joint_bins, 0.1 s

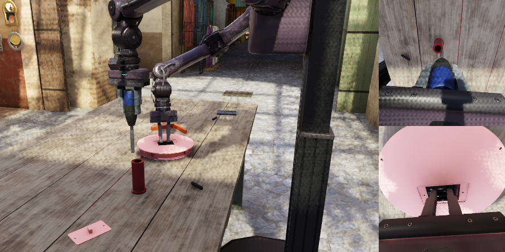R joints 52 14 -80 55 -64 -10 4, 468 -16 808, -14 28 -95, -89 -46 -1, 20. L joints 100 66 -111 104 -77 1 33, 447 342 1028, 0 0 -100, 100 -8 0, 37. Torso joints 861. Base. Camera 33 1216 1273, 25 -92 -30, -97 -26 1

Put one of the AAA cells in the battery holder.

130 127 127 135 124 119 136 138 128 129 128 128 128 128 128 0 128 128 128 128
